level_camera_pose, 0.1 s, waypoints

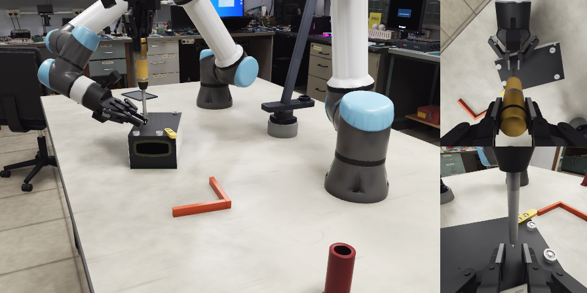R -226 349 1095, 88 41 -23, -26 0 -97, 21. L -202 143 1089, 0 100 0, 26 0 96, 30. Camera 471, 0 36 93, 100 -1 0
R443587524588541477474500403021 L449536522500600500526500596030

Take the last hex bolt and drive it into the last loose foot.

R443587524588540477474500403021 L449536522500600500526500596000
